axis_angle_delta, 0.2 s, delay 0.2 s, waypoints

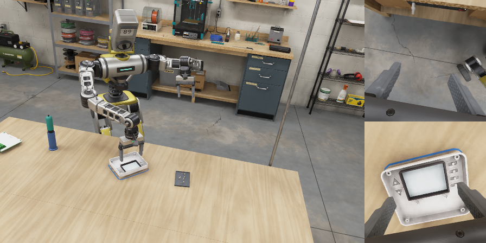R 594 -177 92, 0 -1 -100, 5 -100 1, 100. L 380 281 265, 21 0 -98, -72 -67 -16, 77. Base. Camera 1761 -701 1036, -71 50 -49, 53 84 9

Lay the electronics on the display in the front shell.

right position: -0.3 -1.1 0.0; rotation: 0.25 -0.82 0.52 0.4
left position: 0.5 -0.7 0.0; rotation: 0.06 0.19 -0.98 0.7
base: 0.0 0.0 -1.7
